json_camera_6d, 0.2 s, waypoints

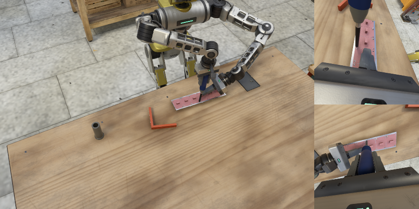R 237 -115 1267, -1 60 80, -94 28 -21, 32. L 261 -64 1398, -81 50 29, -27 -77 58, 0. Base. Camera 1876, 0 -60 -80
{"right": {"position": [0.237, -0.115, 1.267], "rotation": [0.348, 0.750, -0.562, -0.937, 0.275, -0.213], "gripper": 0.032}, "left": {"position": [0.261, -0.064, 1.398], "rotation": [-0.516, -0.393, -0.761, -0.268, -0.770, 0.579], "gripper": 0.000}, "base": [0.000, 0.000, 0.000]}

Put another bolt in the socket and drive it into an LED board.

{"right": {"position": [0.237, -0.119, 1.260], "rotation": [0.348, 0.751, -0.560, -0.937, 0.276, -0.212], "gripper": 0.000}, "left": {"position": [0.261, -0.063, 1.400], "rotation": [-0.520, -0.389, -0.761, -0.267, -0.772, 0.577], "gripper": 0.000}, "base": [0.000, 0.000, 0.000]}
